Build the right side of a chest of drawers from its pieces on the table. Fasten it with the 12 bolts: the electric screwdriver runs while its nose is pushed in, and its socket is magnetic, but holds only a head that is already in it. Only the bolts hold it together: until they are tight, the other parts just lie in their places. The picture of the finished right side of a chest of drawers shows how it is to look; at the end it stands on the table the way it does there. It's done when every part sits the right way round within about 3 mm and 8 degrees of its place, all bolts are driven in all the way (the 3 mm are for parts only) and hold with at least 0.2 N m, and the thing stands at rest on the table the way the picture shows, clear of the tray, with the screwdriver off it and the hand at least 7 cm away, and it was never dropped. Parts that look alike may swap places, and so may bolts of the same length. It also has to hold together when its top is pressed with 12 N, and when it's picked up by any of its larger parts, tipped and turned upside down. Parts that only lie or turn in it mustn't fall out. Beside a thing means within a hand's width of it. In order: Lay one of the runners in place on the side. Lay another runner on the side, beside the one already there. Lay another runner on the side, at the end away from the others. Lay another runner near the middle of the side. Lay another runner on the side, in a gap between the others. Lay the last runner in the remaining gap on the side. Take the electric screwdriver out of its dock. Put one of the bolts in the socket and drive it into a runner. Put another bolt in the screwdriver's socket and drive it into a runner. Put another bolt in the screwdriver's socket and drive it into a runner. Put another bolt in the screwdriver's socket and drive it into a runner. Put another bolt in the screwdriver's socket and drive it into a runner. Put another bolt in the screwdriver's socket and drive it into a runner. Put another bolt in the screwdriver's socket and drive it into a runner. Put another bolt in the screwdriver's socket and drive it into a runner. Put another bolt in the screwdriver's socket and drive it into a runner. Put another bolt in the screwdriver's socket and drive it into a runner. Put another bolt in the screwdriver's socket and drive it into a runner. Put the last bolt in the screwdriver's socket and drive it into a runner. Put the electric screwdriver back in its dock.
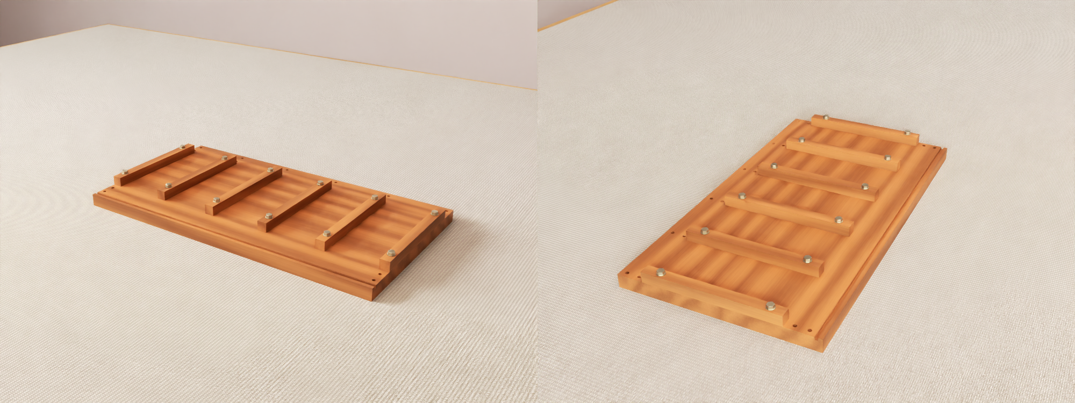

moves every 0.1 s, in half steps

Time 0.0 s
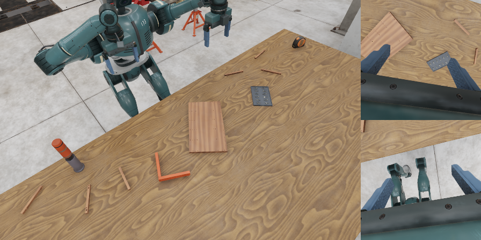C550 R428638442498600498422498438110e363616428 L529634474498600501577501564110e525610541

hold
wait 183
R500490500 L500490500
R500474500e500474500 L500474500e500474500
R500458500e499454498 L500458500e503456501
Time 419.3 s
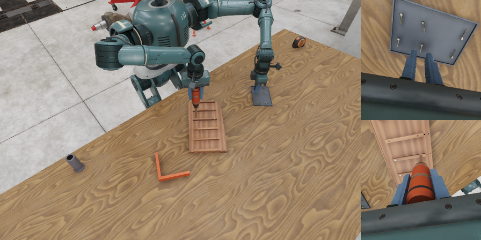C550 R502671424498600500400498494036e435594399 L584707467502600501495501400017e592627538

R501506502
R500504500
R499502498
R499500498
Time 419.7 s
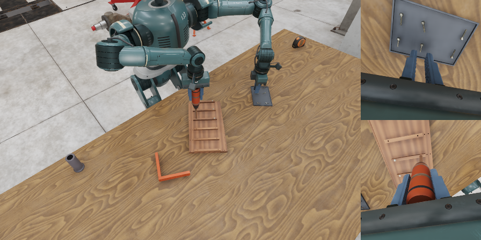C550 R502673424498600500400498494036e435594398 L584707467502600501495501400017e592627538

R499502498
hold
R500498500
hold
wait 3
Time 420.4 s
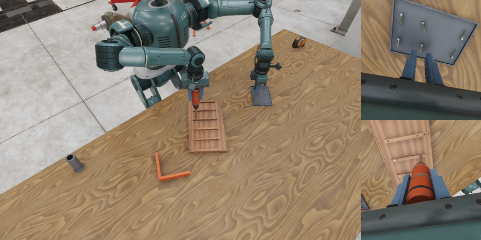C550 R502673424498600500400498494036e435594398 L584707467502600501495501400017e592627538

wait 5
R500496500
hold
hold
hold
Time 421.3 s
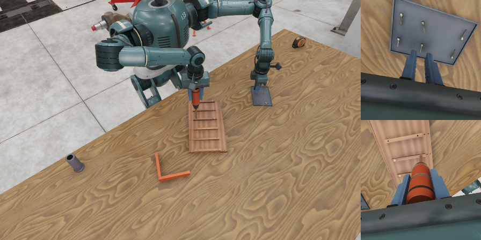C550 R502673424498600500400498494036e435594398 L584707467502600501495501400017e592627538

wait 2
R500500500
hold
R500500500
hold
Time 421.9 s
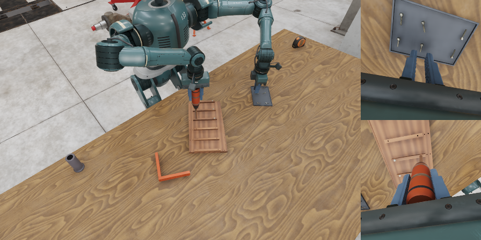C550 R502673424498600500400498494036e435594398 L584707467502600501495501400017e592627538

R502500499
hold
hold
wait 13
R500500500
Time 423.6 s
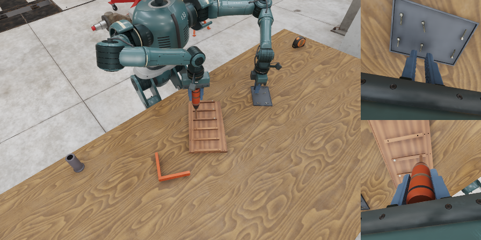C550 R502673424497600500400497494036e436594398 L584707467502600501495501400017e592627538

hold
R500502500
R499506498
R499508498
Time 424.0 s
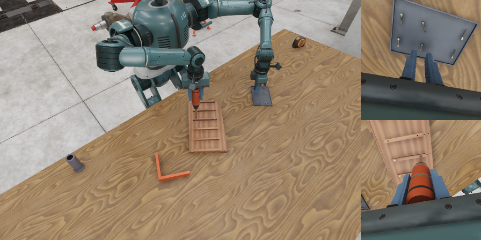C550 R502673424498600500400498494036e436595398 L584707467502600501495501400017e592627538

R500510500
hold
R500508500
hold
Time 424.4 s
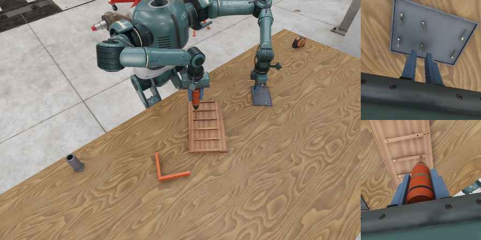C550 R502674424497600500400497494036e436595398 L584707467502600501495501400017e592627538

hold
R500508500
hold
R497508499
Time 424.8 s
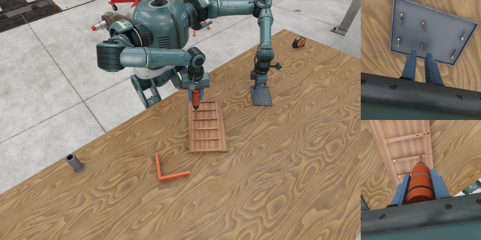C550 R502674424497600499400497494036e436595398 L584707467502600501495501400017e592627538

hold
hold
R500508500
hold
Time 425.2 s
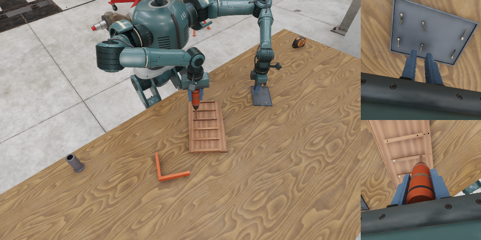C550 R502674424498600500400498494036e436595398 L584707467502600501495501400017e592627538

R500508500
R500508500
R502508499
hold
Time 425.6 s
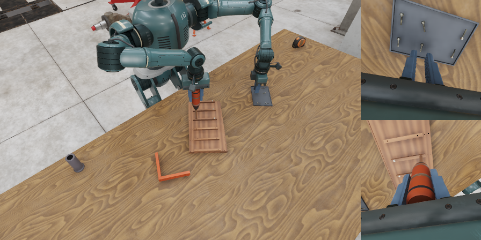C550 R502674424497600500400497494036e436595398 L584707467502600501495501400017e592627538

R499508498
hold
hold
R500508500
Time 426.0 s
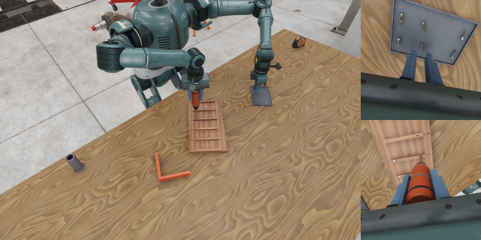C550 R502674424498600500400498494036e436595398 L584707467502600501495501400017e592627538

hold
R500508500
R498508501
hold
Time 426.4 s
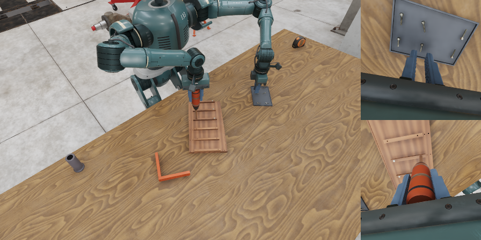C550 R502675424498600499400498494036e436595398 L584707467502600501495501400017e592627538

hold
R499508498 L500502500500500500493
L500508500
R501510497 L500514500500498500500
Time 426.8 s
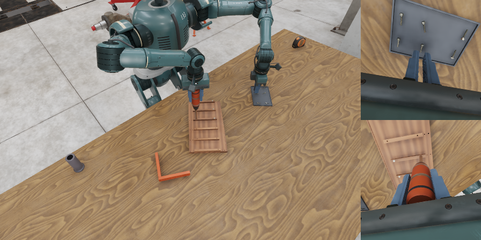C550 R502675424498600500400498494036e436595398 L584708467502600501496501400009e592627538

L500518500
R499508498 L502518499500498500500
L502518499500498500500
R499508498 L502516499
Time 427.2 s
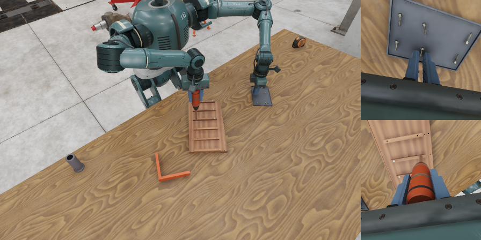C550 R502675424498600500400498494036e436596398 L584712467502600501497501400009e592629537

L502512499
L502508499
L500506500
L500504500
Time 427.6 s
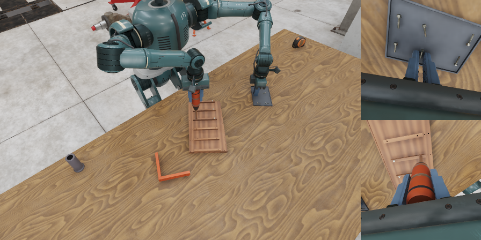C550 R502675424498600500400498494036e436596398 L584713467502600501497501400009e592629537

hold
L500504500500500500491
R499508498
hold
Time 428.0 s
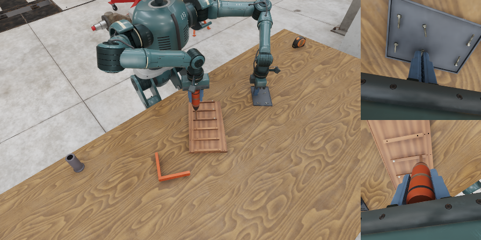C550 R502675424498600500400498493036e436596398 L584713467502600501497501400002e592629537

hold
hold
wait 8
L499502498
R499504498 L499494498
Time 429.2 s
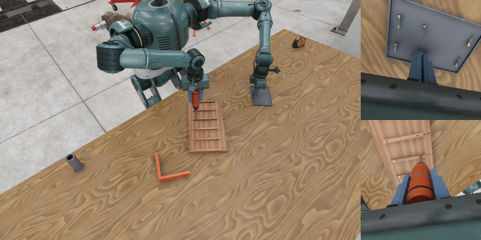C550 R502675424498600500400498494036e436596398 L584713467502600501497501400002e592629537

R499502498 L499482498
R495498496501500497500 L497468499498504501500
R491498494503500493500 L492460498498510504500
R486498488509500488500 L487462494495522508500
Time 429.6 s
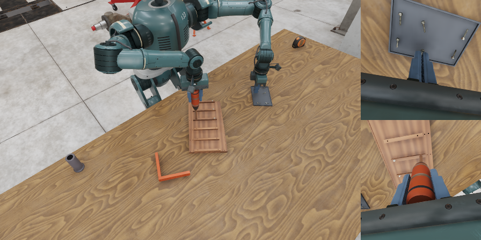C550 R501674424500600502400500494036e433596397 L583707467501600500494500400002e592627539

R481498484513500483500 L484468489492534510500
R477500481514500480500 L481480484487544510500
R475500482515500479500 L478488483484550512500
R474502481517500478500 L473494483479552512500
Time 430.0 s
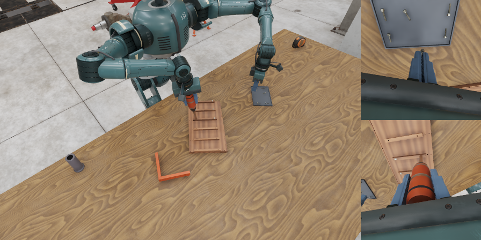C550 R497675420513599511401513494036e416603395 L580702464494600493468492406002e592627541

R474502481517500478500 L473494483478554511500
R477500481516500481500 L473494483477554509500e501502509
R482494483511500484500e445522510 L473494483475552508500
R487486487508500490500 L473492483474552507500e499508510
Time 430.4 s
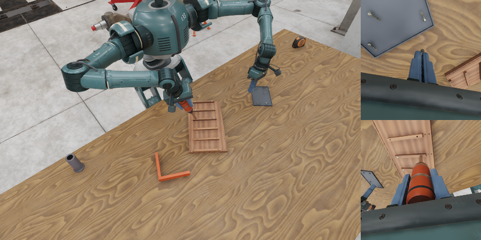C550 R492675416528593524405530497036e401611396 L573700460479596481432472432002e592628543

R492474495506500494500 L473490483473552505500
R505462501 L473494483472550503500
R521448508 L472490482469550503500
R544444515 L472490484469548503500
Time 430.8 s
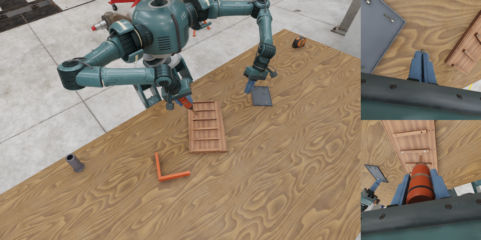C550 R492669415531591526405532498036e400609397 L568699457469591472415460465002e592631545

R563448523502500499500e559464492 L473490483466546502500
R576452529502500496500 L473492483465546500500
R581456530 L475492485463546497500
R586454530502502496500e582468500 L476490484460544496500
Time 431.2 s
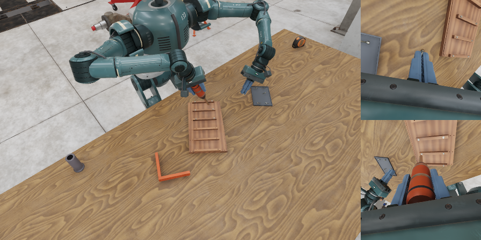C550 R509657422532591527406533498036e416602395 L561696453456582462410457512002e591635546

R588454529 L476490484460544496500
R585458528502500496500 L476490484459542494500
R578468528502500496500e571482513 L475490485457540495500
R563482527502500496500 L475490485456538494500
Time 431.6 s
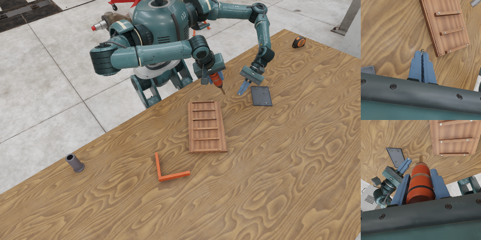C550 R525650427533590528406535499036e433596397 L557694449447572455417468547002e590639547

R548498522 L477490486455536492500
R531512516501500497500 L477490486460532492500
R518520510 L481492488467526492500
R509516506 L486494492476516496500
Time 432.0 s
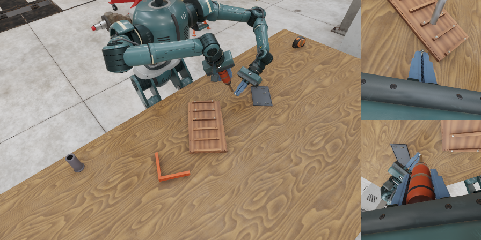C550 R535651432534589529407536499036e441597399 L551692446438560449433494574002e589644547

R505508504 L492494495486510499500
R502502503 L497498499495504499500e501496497
L500500500
hold
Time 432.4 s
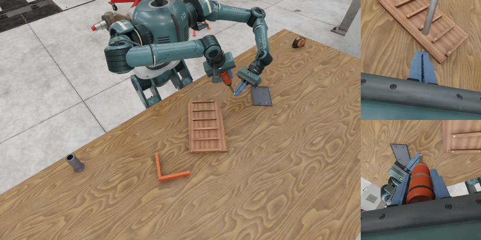C550 R536652433535589529407536499036e442597399 L550691445436557448436499577002e589644547

hold
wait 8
L497496499
L495494496
L493488492
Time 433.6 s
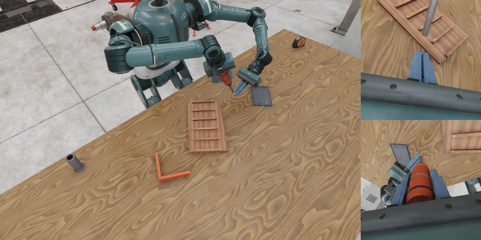C550 R536652433535589529407536499036e442597399 L550691445436557448436499577002e589644547

L492482491
L492480491
L492482491
L493488492
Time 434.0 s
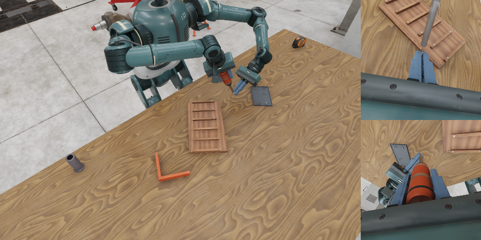C550 R536652433535589529407536499036e442597399 L548687443436557448436499577002e590643545

L497490495
L498492497
L497494499
hold
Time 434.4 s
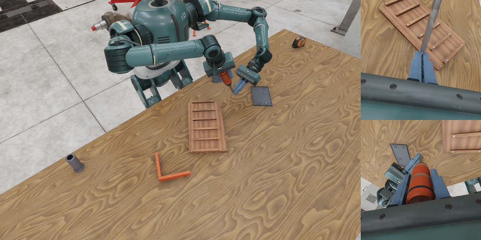C550 R535652433534589529407536499036e442597399 L548686442436557448436499577002e590642544

hold
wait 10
L500496500
hold
L501496502
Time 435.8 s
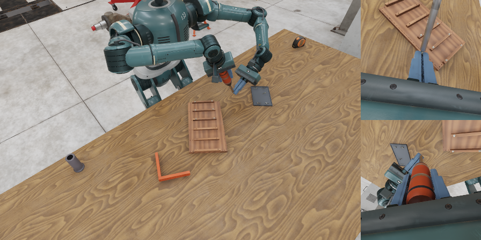C550 R535652432535589529407536499036e442597399 L548685442437557448436499577002e590642544

L501496502
hold
L501496502
hold
hold
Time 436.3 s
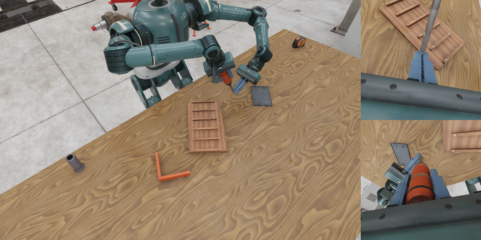C550 R536652433535589530407537499036e442597398 L548685443437557448436499577002e590642545

L500498500
hold
L499500498
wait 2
L498496501
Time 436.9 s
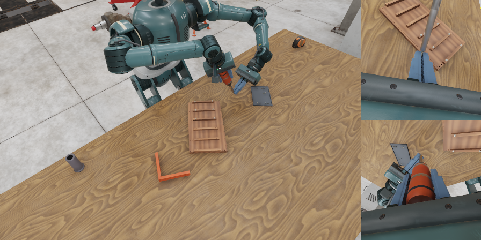C550 R535652433535589529407537499036e442597398 L548685442436557448436499577002e590642545

hold
hold
L499498498
hold
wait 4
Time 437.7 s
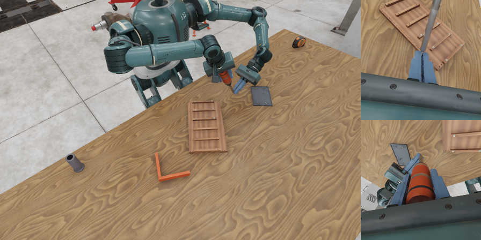C550 R535652432535589529407536499036e442597399 L548685442437557448436499577002e590642545

R500500500498494497500
R500500500494484494500
R500500500487468489500
R499502503479454485500e501508497 L501498502
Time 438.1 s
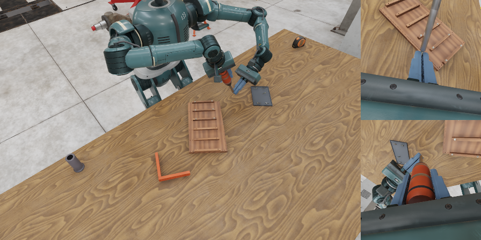C550 R535652432535589529410540485036e442599398 L548685442436557448436499577002e590642545

R498502501474442481500
R500500500471434480500 L500498500
R499500498470430478500
R499498498470428478500e504514495 L500502500
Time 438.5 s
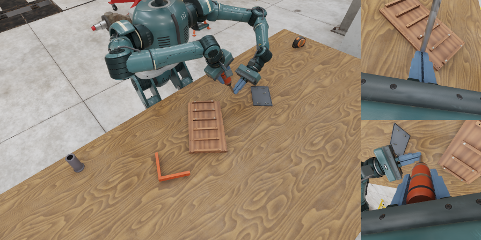C550 R535652432536589528435545439036e442603397 L548685442436557448436499577001e590642545

R500498500471434480500
R500498500475444482500 L500502500
R500498500483460487500
R499498498490474492500
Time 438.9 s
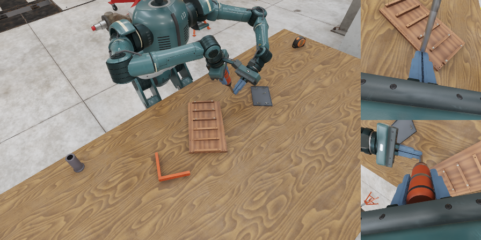C550 R535652432536589527472538412036e442605396 L547685442436557448436499577001e590642544

R500496500495488496500
hold
hold
R499498498500500500500
hold
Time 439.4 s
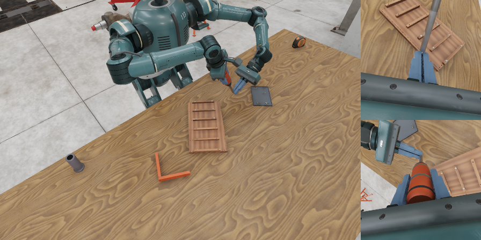C550 R535652432537589527478537409036e443606396 L547685442436557448436499577002e590642544

hold
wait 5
L500502500500500500515
hold
hold
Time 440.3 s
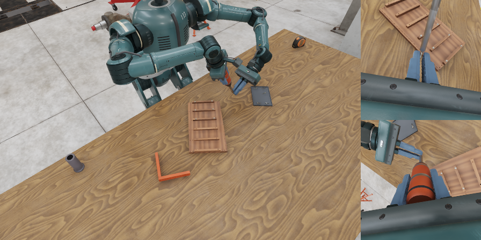C550 R535652432536589527478536409036e442606396 L547685442436557448436499577011e590642544

hold
hold
L502496503
L508494509
